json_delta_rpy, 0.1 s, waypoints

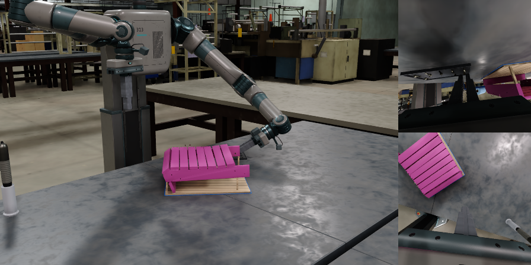R 508 -381 312, 0 0 -100, 18 -98 0, 0. L 517 153 24, -52 -69 -50, 80 -60 0, 9. Base. Camera 1766 -1172 582, -72 65 -24, 67 74 -1

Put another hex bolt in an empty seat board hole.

{"right": {"position": {"x": -0.2, "y": -0.4, "z": -0.3}, "rotation": {"roll": 0.2, "pitch": 0.1, "yaw": -0.6}}, "left": {"position": {"x": -1.6, "y": 3.4, "z": -0.4}, "rotation": {"roll": 0.6, "pitch": -0.5, "yaw": 0.0}, "grip": 0.15}, "base": {"forward": 0.1, "left": -0.4, "turn_left": 0.0}}
